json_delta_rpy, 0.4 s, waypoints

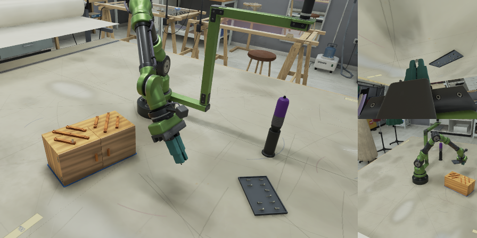R 347 327 870, 4 53 -85, -100 8 0, 6. Camera 879 607 1348, -75 -42 -51, -52 85 6

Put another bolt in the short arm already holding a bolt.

{"arm": {"position": {"x": 55.8, "y": -112.4, "z": 32.0}, "rotation": {"roll": -17.1, "pitch": 1.1, "yaw": -23.4}, "grip": 0.00}}
